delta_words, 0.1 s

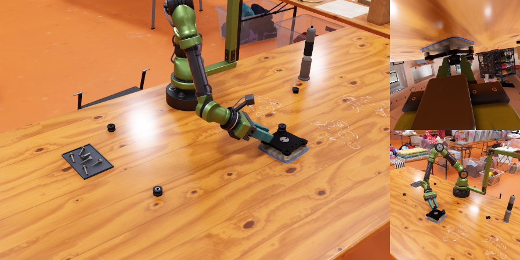R 227 766 1164, 83 51 20, -24 0 97, 25. Camera 815, 1 54 84, 100 -1 0

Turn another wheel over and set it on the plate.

R left 1 down 1 away 2 close 25
